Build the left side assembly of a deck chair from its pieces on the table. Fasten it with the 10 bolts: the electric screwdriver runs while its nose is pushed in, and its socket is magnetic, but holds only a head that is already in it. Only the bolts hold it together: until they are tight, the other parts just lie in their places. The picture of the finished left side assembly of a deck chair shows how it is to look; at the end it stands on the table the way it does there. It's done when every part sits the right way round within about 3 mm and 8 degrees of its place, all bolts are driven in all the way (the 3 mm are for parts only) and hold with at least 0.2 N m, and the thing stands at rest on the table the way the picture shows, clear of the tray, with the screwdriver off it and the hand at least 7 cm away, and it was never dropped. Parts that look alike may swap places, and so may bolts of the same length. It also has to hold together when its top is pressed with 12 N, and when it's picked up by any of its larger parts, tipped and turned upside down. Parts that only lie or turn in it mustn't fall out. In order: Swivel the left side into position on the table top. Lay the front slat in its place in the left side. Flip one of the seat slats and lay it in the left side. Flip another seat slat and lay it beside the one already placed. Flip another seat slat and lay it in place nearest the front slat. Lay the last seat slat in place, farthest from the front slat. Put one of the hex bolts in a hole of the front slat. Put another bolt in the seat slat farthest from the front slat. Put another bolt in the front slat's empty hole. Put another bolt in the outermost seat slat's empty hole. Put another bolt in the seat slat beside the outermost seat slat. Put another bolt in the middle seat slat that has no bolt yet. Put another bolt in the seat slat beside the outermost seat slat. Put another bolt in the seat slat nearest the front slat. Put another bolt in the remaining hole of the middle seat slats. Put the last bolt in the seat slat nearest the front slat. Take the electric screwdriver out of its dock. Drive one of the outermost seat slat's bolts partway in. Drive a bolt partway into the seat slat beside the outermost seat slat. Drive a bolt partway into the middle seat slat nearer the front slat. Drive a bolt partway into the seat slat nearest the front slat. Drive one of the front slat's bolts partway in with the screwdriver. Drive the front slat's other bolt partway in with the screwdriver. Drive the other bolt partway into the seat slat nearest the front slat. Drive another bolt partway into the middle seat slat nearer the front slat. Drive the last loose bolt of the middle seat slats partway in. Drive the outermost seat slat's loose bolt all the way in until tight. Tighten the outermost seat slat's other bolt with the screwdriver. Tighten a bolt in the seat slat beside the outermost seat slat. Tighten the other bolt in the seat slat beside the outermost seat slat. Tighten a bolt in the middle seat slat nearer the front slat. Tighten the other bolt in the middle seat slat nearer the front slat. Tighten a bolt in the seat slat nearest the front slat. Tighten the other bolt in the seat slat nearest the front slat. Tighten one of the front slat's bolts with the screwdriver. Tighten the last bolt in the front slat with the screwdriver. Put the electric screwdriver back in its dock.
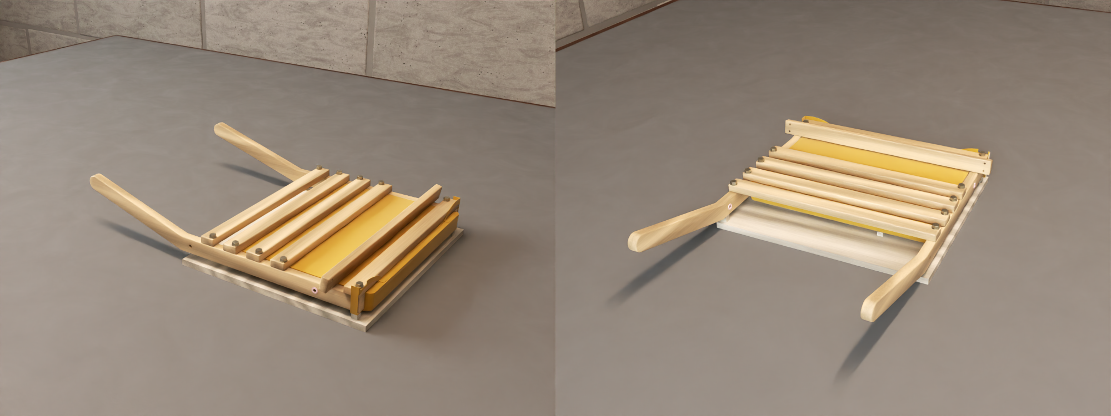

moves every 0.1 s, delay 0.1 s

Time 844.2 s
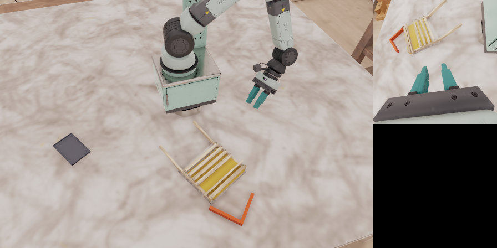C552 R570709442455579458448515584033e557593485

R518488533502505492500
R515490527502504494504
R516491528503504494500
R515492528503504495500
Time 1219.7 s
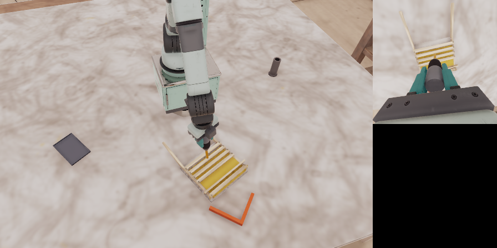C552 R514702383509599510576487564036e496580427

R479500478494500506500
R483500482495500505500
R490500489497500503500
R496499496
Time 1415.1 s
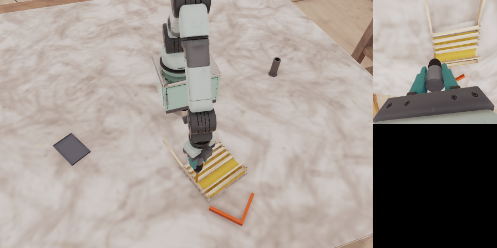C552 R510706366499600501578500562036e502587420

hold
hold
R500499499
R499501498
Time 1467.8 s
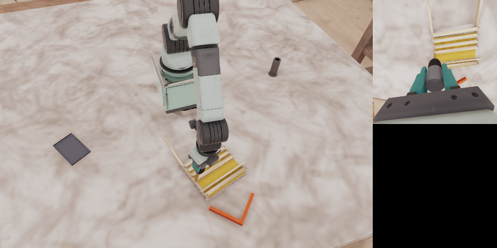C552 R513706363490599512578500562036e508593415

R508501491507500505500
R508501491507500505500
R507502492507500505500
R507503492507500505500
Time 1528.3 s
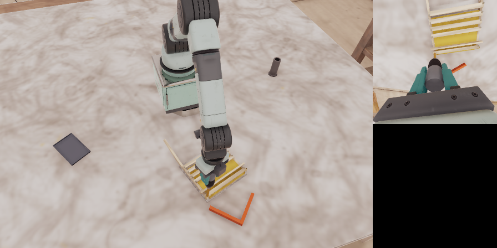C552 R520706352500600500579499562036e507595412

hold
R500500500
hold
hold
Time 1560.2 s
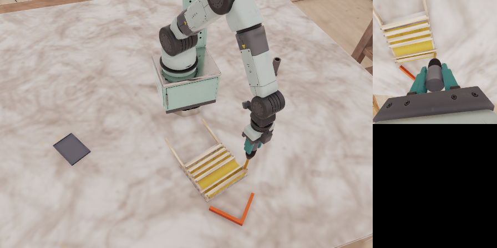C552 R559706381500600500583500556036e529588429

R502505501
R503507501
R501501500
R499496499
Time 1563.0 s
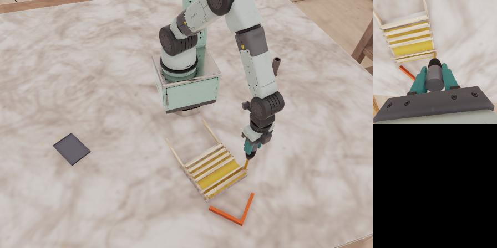C552 R559706381500600500583500556036e529589429

R502505503
R500498501
R499497501
hold
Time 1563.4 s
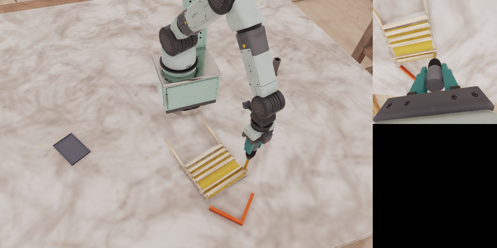C552 R559706381499600499583501556036e529589430

R501502501
R503507501
R502505501
R500498500
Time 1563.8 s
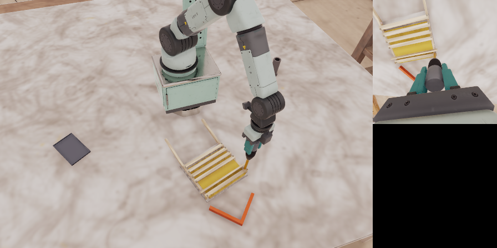C552 R559707381499600499583501556036e530589429

R499496500
hold
R501502501
R503507502
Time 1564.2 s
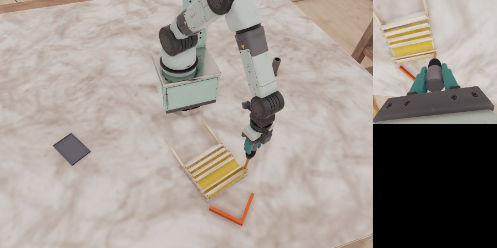C552 R559706381500600500583500556036e529588429

R503505502
R501498500
R499497499
R500499500
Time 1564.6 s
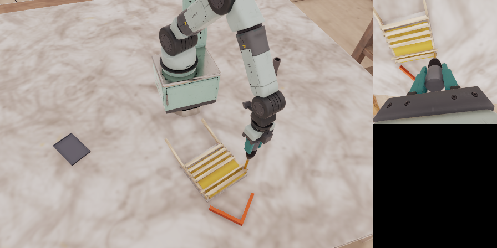C552 R559706381499600500583501556036e529589429

R501502501
R503507502
hold
R500498500
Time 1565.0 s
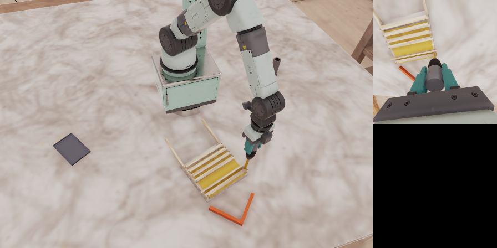C552 R559707381499600499583502556036e530589429

R499496500
hold
R501502500
R503507501
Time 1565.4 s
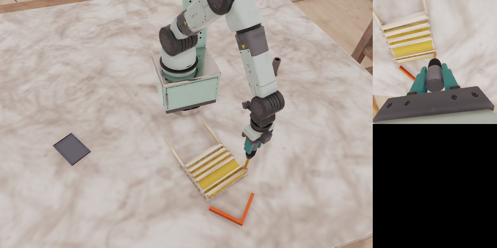C552 R559706381500600500583500556036e529589429

R502506501
R500498500
R499496500
hold
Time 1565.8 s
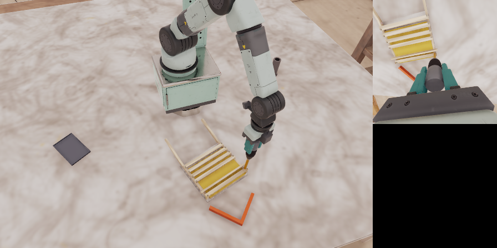C552 R559706381500600500583500556036e529589429

R501502501
R503507501
R502505501
R499498499
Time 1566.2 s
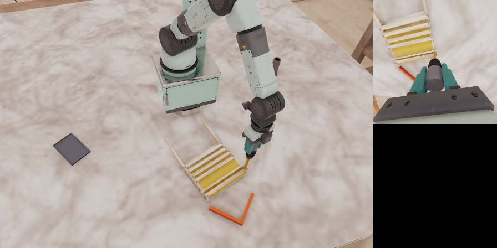C552 R560707382499600500583501556036e530589429

R498497498
hold
R500499499
hold
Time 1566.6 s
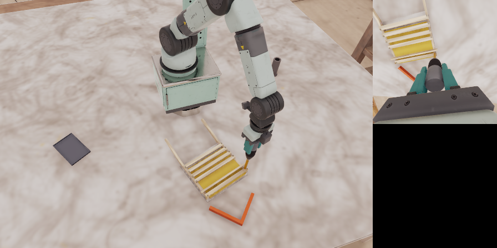C552 R559706381500600501583500556036e528589429

hold
hold
hold
hold
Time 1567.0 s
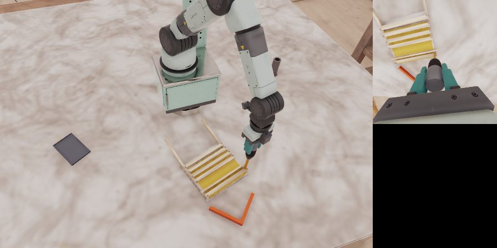C552 R559706381500600501583499556036e528589429

hold
R501499501
R502500502
R503504502
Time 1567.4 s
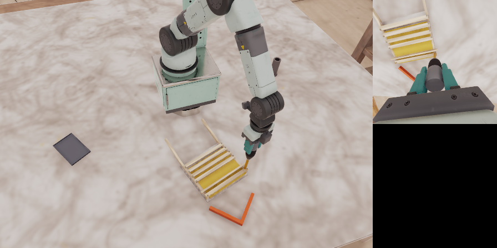C552 R559706381500600500583500556036e529589429

R503507502
R501502501
R498496500
hold
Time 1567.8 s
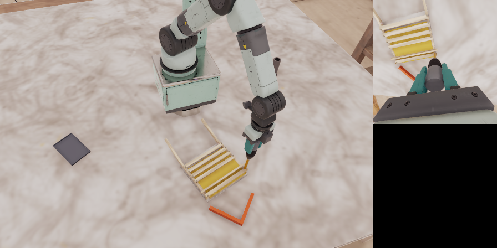C552 R559706382499600500583501556036e530589429

R499499499
hold
hold
hold
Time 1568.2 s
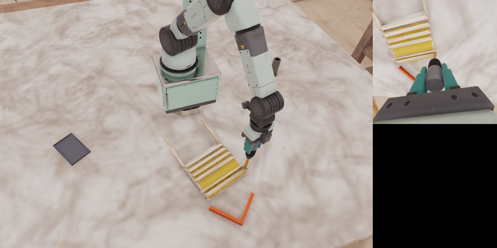C552 R559706382500600500583500556036e528589429

hold
hold
hold
R501499501
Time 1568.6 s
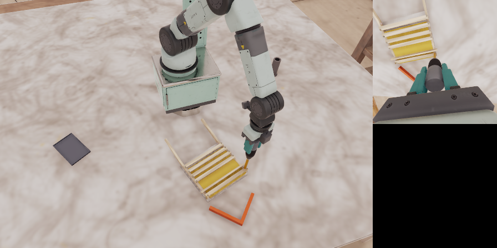C552 R559706382500600500583500556036e528589429

hold
R502502502
R503506502
R502504501500500499500
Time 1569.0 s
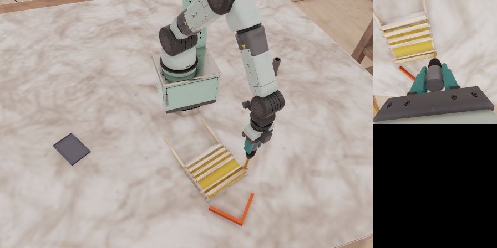C552 R559706382499600499583501556036e529588429

R499497500
R498496499
hold
hold
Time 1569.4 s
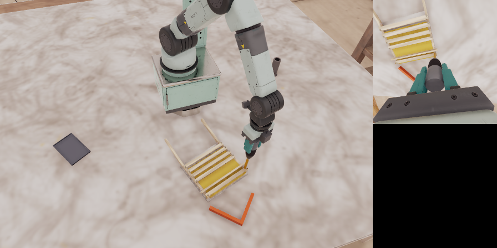C552 R559706382500600500583500556036e529588429

hold
hold
hold
hold
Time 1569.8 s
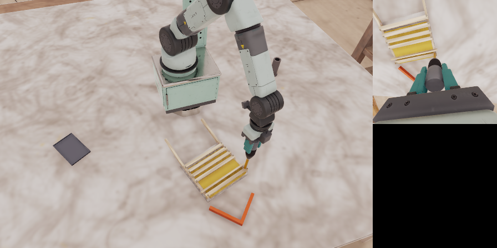C552 R559706382500600500583500556036e528588429

hold
hold
R501499501
R502501501
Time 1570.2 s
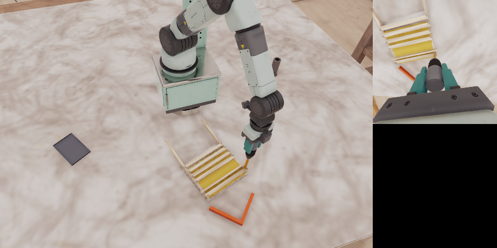C552 R559706382500600500583500556036e528588429

R503505502
R502506502
R499501500
R497497499
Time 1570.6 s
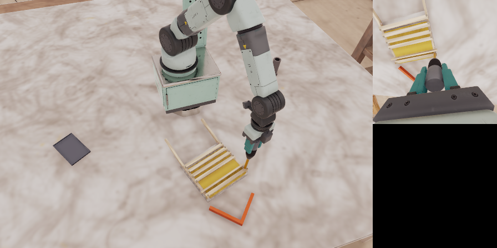C552 R560707382499600499583501556036e530589430

R498498499
hold
hold
hold
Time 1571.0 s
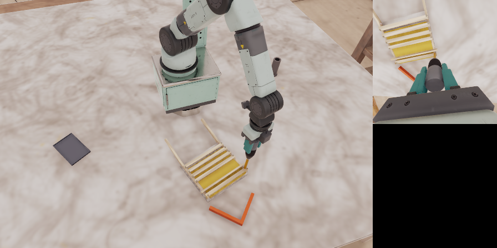C552 R559706382500600500583500556036e528588429

hold
hold
hold
hold
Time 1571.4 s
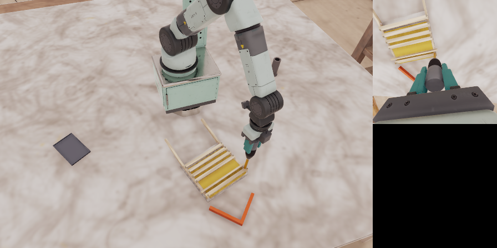C552 R559706382500600500583500556036e528588429

hold
R501499501
R502503502
R503506502
